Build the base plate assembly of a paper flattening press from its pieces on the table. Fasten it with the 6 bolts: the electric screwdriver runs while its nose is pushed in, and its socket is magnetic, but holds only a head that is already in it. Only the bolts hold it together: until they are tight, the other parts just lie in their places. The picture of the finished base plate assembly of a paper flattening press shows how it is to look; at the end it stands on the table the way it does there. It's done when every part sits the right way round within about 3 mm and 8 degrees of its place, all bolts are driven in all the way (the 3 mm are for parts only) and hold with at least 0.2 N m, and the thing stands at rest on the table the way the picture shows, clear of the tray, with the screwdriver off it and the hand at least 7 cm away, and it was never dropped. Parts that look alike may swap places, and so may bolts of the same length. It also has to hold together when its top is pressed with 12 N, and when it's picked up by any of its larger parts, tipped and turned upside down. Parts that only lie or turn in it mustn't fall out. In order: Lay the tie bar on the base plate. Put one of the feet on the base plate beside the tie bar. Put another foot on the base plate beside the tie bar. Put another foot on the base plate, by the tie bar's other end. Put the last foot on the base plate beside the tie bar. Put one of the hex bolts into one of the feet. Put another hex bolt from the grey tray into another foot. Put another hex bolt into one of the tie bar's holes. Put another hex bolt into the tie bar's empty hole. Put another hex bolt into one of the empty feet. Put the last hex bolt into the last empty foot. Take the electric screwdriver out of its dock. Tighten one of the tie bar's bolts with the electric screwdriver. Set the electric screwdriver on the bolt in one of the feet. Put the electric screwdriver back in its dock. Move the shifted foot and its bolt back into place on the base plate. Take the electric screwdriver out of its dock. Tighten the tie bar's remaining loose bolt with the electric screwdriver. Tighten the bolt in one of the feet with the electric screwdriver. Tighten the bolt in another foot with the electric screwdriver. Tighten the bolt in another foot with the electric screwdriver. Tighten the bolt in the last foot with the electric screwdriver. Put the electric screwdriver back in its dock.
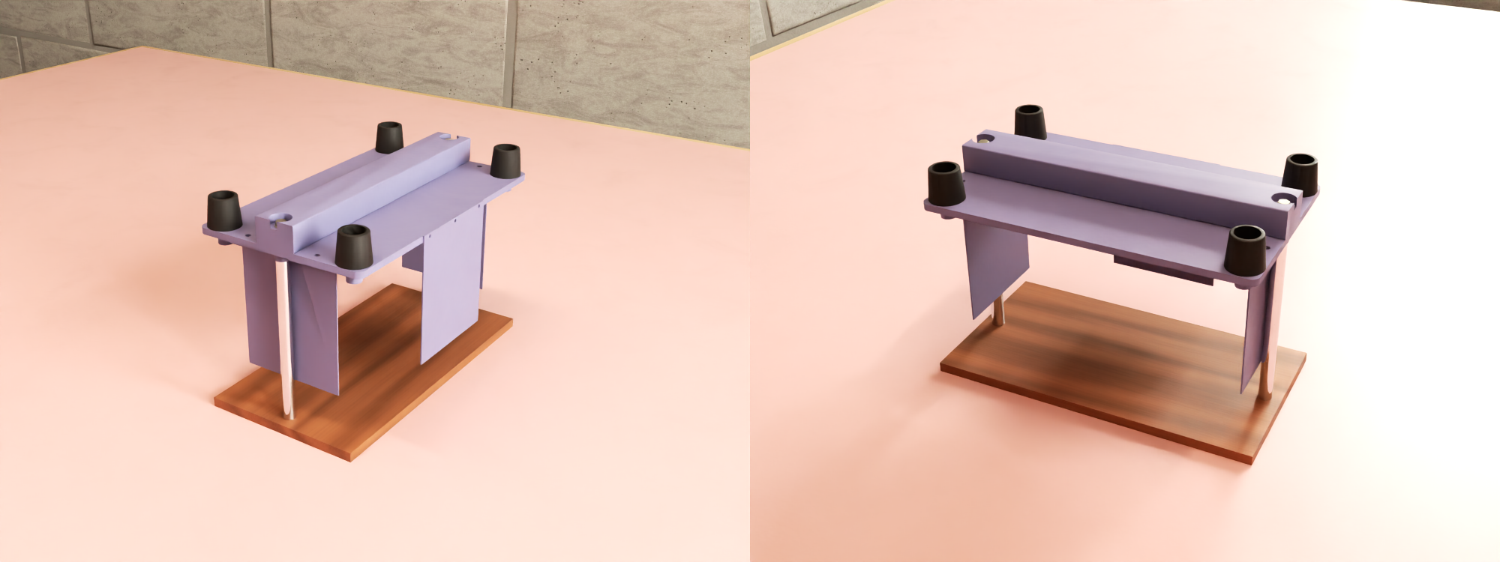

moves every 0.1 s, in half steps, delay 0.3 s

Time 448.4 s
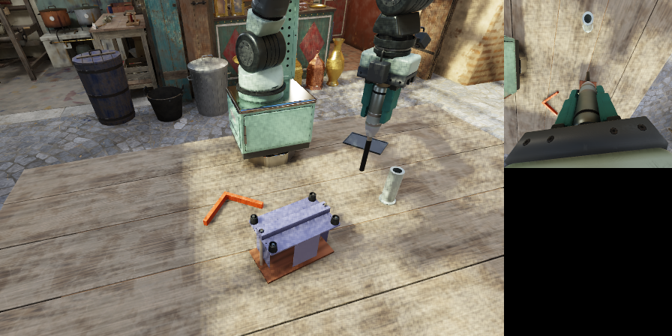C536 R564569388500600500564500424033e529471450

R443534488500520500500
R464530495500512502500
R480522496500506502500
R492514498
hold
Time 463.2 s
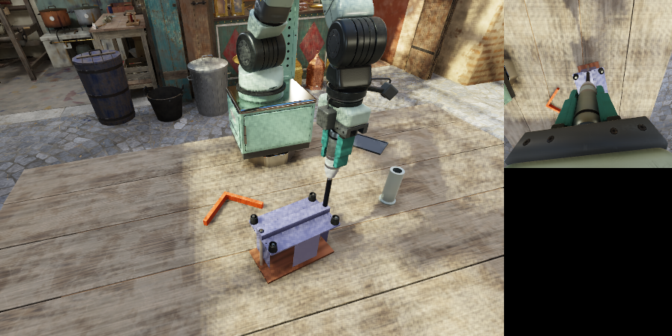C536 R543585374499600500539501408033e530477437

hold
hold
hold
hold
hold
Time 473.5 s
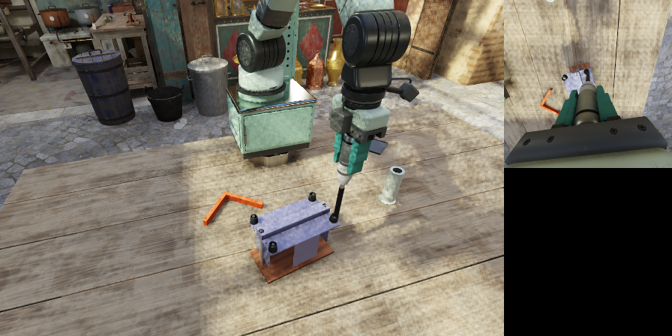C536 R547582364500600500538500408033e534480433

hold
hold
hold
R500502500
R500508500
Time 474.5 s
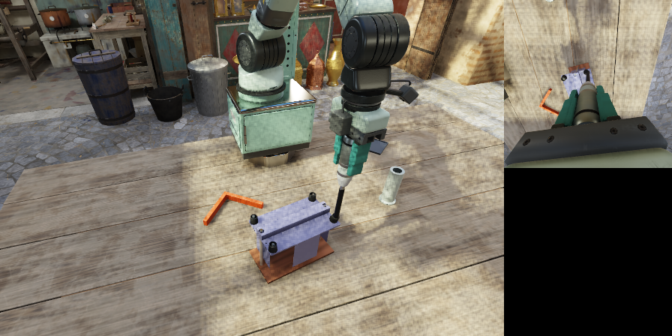C536 R547583364500600499538500408033e534481432

R500508502
hold
R498510502
hold
hold
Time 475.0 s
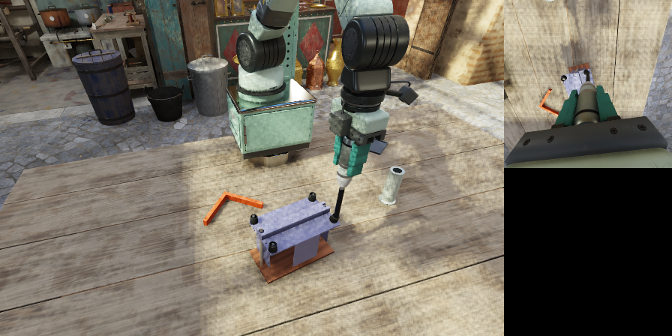C536 R547583364500600499538500408033e534481432

R500508502
hold
R500510502
hold
hold
hold
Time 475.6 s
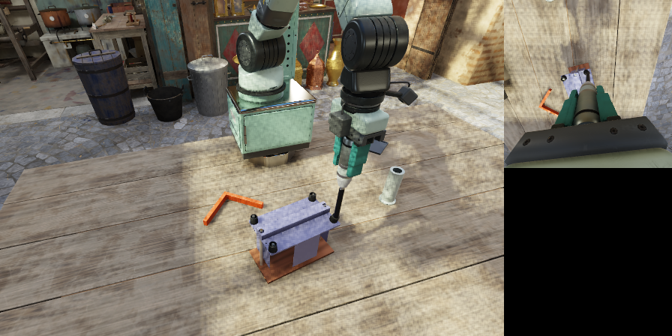C536 R547584364500600499538500408033e534481432

hold
hold
hold
hold
hold
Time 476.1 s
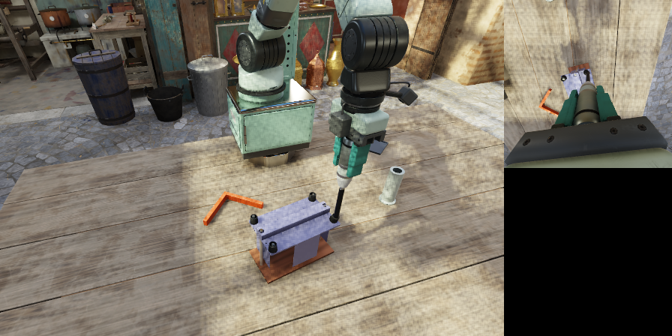C536 R547584364500600500538500408033e534481432

hold
hold
hold
hold
hold
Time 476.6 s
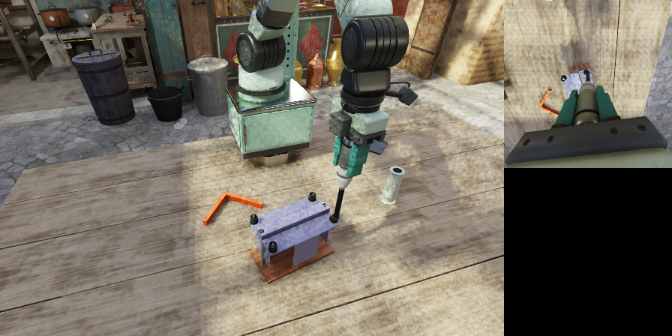C536 R547584364500600500538500408033e534481432

hold
hold
hold
hold
hold
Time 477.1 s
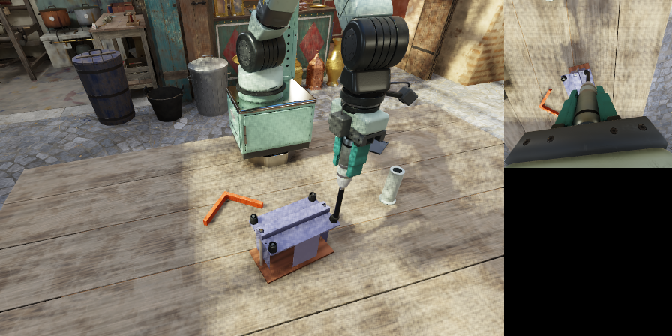C536 R547584364500600499538500408033e534481432

hold
hold
hold
hold
hold
R500508502
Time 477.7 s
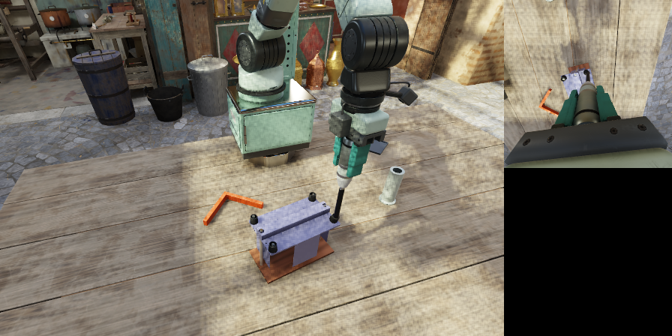C536 R547584364500600499538500408033e534481432

R500506502
R500502502
R500498502
R500496502
R500496502
R500496500
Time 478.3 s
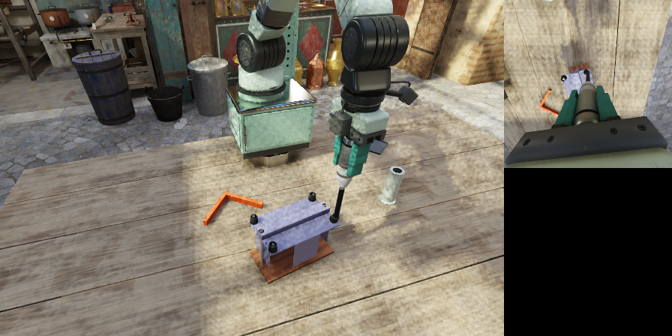C536 R547583364500600499538500408033e534481432

R500494500
hold
hold
hold
hold
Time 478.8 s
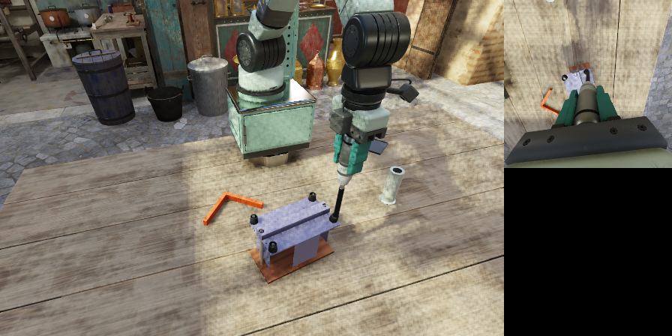C536 R547582364500600500538500408033e534480433

hold
hold
hold
hold
hold
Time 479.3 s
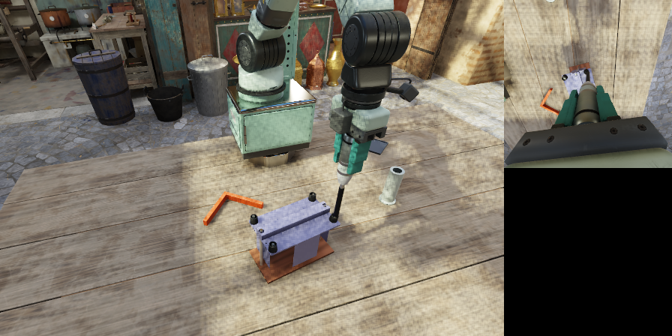C536 R547582364500600500538500408033e534480433

hold
hold
hold
hold
hold
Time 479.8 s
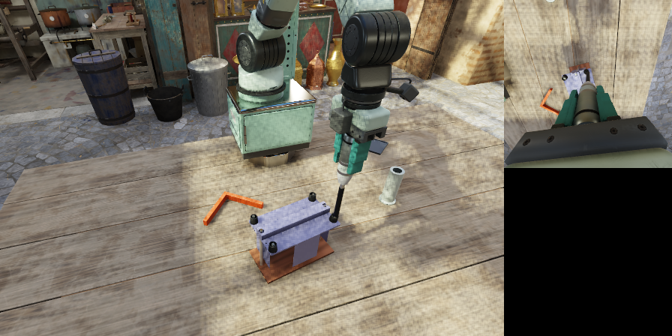C536 R547582364500600500538500408033e534480433

hold
hold
hold
hold
hold
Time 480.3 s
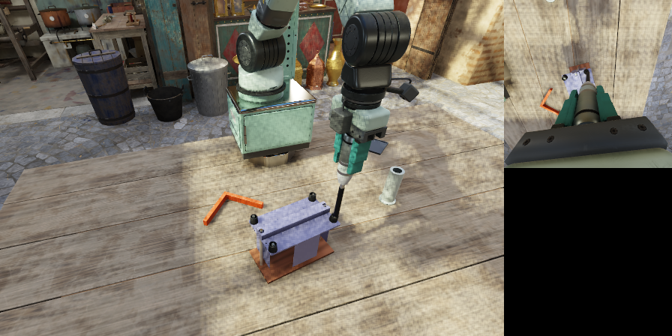C536 R547582364500600500538500408033e534480433

hold
hold
hold
hold
hold
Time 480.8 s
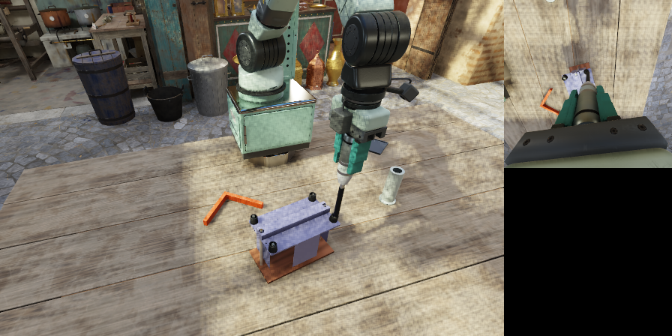C536 R547582364500600500538500408033e534480433

hold
hold
hold
R500500500
R500504500
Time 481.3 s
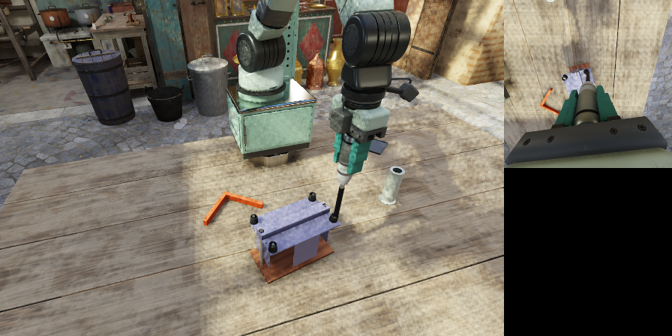C536 R547582364500600500538500408033e534480433

R502508500
R502510500
R502510502
R500508502
hold
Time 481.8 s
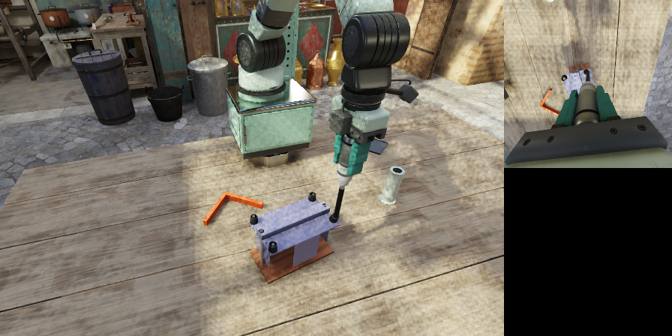C536 R547583364500600500538500408033e534481433

R500508502
hold
R500510502
hold
hold
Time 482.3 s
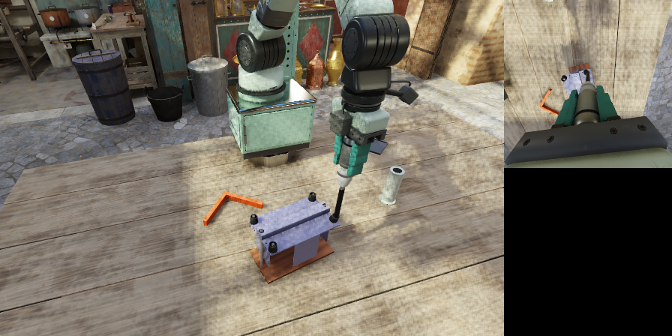C536 R547583364500600500538500408033e534481433

hold
hold
R500510502
hold
hold
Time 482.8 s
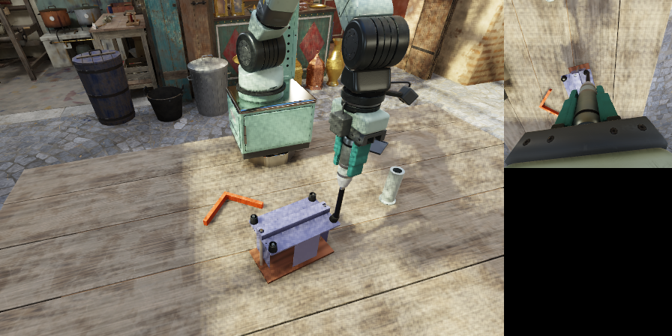C536 R547583364500600500538500408033e534481432

hold
hold
hold
hold
hold
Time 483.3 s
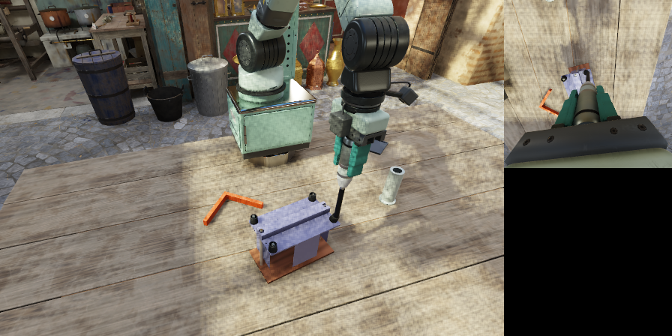C536 R547584364500600500538500408033e534481432

hold
R500510502
hold
hold
hold
hold
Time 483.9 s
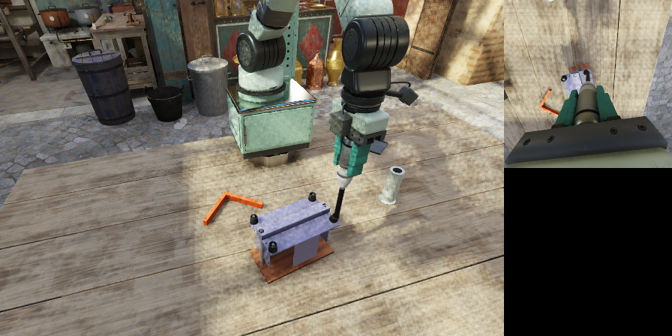C536 R547584364500600500538500408033e534481432

hold
hold
hold
hold
R500508502
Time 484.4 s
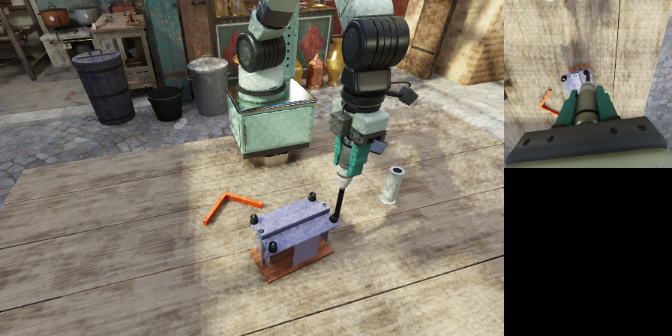C536 R547584364500600500538500408033e534481432

hold
hold
hold
hold
hold
hold
